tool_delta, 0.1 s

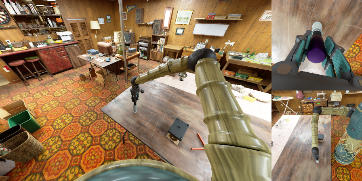R -8 673 673, -3 100 2, -51 0 -86, 33. Camera 1630, 0 63 77, 100 0 0

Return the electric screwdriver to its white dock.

R500500499500500500517
